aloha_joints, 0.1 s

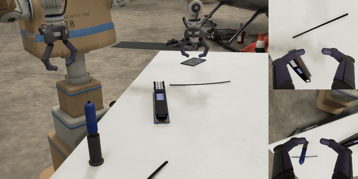R joints 127 23 -122 91 -73 32 50, 431 -240 262, 0 0 -100, -24 97 1, 35, tips 0 -27 131, 0 25 131. L joints 120 49 -133 91 -69 17 -17, 409 429 156, 0 0 -100, 82 57 0, 43, tips 0 30 130, 0 -30 131. Torso joints 487. Base. Camera 1372 -604 558, -76 53 -37, 59 81 -6
[2.088, 0.863, -2.322, 1.592, -1.197, 0.301, -0.301, 0.34, 0.000, 0.030, 0.130, 0.000, -0.030, 0.131, 2.223, 0.398, -2.126, 1.588, -1.275, 0.564, 0.872, 0.28, 0.000, -0.027, 0.131, 0.000, 0.025, 0.131, 0.487, 0.000, 0.000, 0.000]

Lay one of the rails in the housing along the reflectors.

[2.079, 0.867, -2.316, 1.586, -1.198, 0.297, -0.343, 0.34, 0.000, 0.030, 0.130, 0.000, -0.029, 0.131, 2.222, 0.398, -2.126, 1.588, -1.274, 0.563, 0.873, 0.28, 0.000, -0.027, 0.131, 0.000, 0.025, 0.131, 0.487, 0.000, 0.000, 0.000]
